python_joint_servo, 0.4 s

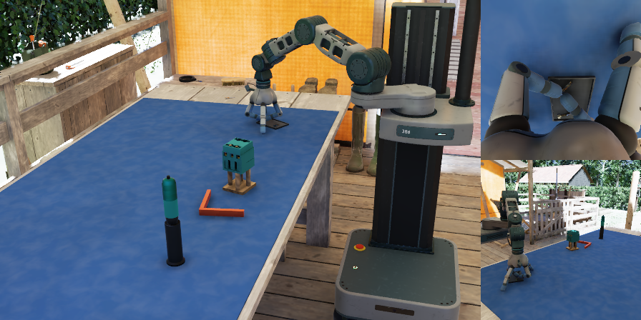R joints 72 47 62 68 0 50 138, -124 -590 -2, 0 0 -100, -23 97 0, 3, tips 0 -11 127, 120 0 141, 0 12 127, -121 0 141. Torso joints 572. Base. Camera 2070 9 823, -87 -28 -40, -29 96 -3
arm.servo_j([1.252, 0.819, 1.083, 1.180, -0.005, 0.876, 2.408])
arm.gripper.move(0.003)
arm.move_thumb(0.000, -0.011, 0.127)
arm.move_index(0.120, 0.000, 0.141)
arm.move_middle(0.000, 0.012, 0.127)
arm.move_ring(-0.121, 0.000, 0.141)
torso.move(0.572)
base.move(0.000, 0.000, 0.000)

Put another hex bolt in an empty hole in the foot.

arm.servo_j([1.246, 0.827, 1.059, 1.191, -0.003, 0.891, 2.407])
arm.gripper.move(0.000)
arm.move_thumb(0.000, -0.008, 0.125)
arm.move_index(0.110, 0.000, 0.149)
arm.move_middle(0.000, 0.007, 0.123)
arm.move_ring(-0.110, 0.000, 0.149)
